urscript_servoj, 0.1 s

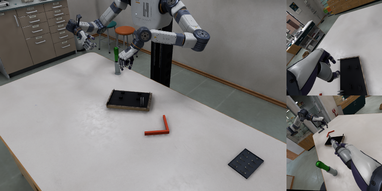R joints 26 36 -17 96 103 -90 12, 442 -144 248, -68 57 -46, 70 70 -15, 0, tips 64 96 80, 23 81 105, 5 84 111, -13 78 106, -32 68 91. L joints 48 61 -47 110 67 -65 12, 545 255 240, -1 -1 -100, -86 50 0, 16, tips 15 -25 124, 16 -69 125, 6 -43 74, -10 -40 65, -22 -39 59. Torso joints 748. Base. Camera 1297 1085 856, -59 -55 -59, -68 73 0
servoj([0.4577, 0.6214, -0.2968, 1.6707, 1.7962, -1.5778, 0.2146]) # right
rq_move(255) # right
set_thumb([0.064, 0.096, 0.080]) # right
set_index([0.023, 0.081, 0.105]) # right
set_middle([0.005, 0.084, 0.111]) # right
set_ring([-0.013, 0.078, 0.106]) # right
set_little([-0.032, 0.068, 0.091]) # right
servoj([0.8458, 1.0566, -0.8248, 1.9269, 1.1731, -1.1284, 0.2026]) # left
rq_move(212) # left
set_thumb([0.015, -0.025, 0.124]) # left
set_index([0.016, -0.069, 0.125]) # left
set_middle([0.006, -0.043, 0.074]) # left
set_ring([-0.010, -0.040, 0.065]) # left
set_little([-0.022, -0.039, 0.059]) # left
set_torso([0.748])
set_base([0.000, 0.000, 0.0000])

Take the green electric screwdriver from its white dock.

servoj([0.5318, 0.4383, -0.3654, 1.3449, 1.9077, -1.6700, 0.0743]) # right
set_thumb([0.065, 0.096, 0.079]) # right
set_ring([-0.014, 0.079, 0.106]) # right
servoj([0.9243, 1.0902, -0.7749, 1.9636, 1.1464, -1.2575, 0.3894]) # left
set_index([0.015, -0.068, 0.125]) # left
set_ring([-0.010, -0.040, 0.066]) # left
set_little([-0.021, -0.040, 0.059]) # left
set_base([0.000, 0.000, -0.0002])
